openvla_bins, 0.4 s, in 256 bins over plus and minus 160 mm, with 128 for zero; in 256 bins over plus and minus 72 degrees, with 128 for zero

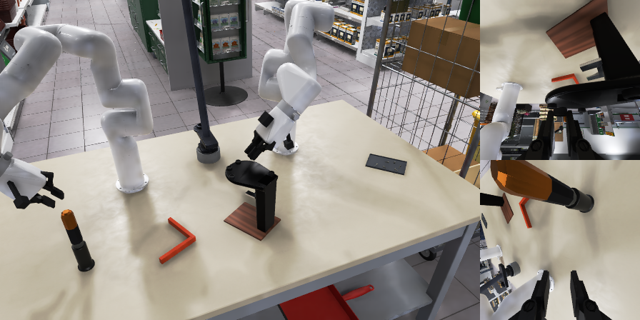R -554 108 1072, 58 54 61, -73 67 10, 30. L 45 -31 1154, -64 74 19, 36 51 -78, 18. Camera 856, -3 -83 -55

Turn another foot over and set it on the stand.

63 152 141 120 117 145 85 128 128 128 128 128 128 34
